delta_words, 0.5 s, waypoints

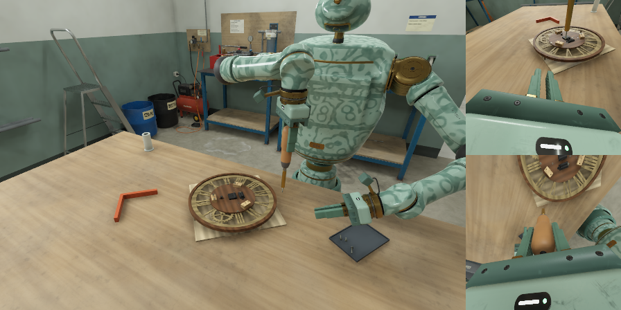R 148 302 603, 0 100 0, -14 0 99, 34. L 240 484 525, -93 34 17, 27 29 92, 12. Base. Camera 578, -1 49 87, 100 1 0

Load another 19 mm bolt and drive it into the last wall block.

R left 80 down 28 away 88 tipaway 1 close 10 L right 25 down 15 near 22 tipnear 28 cw 14 tipright 17 B500500500
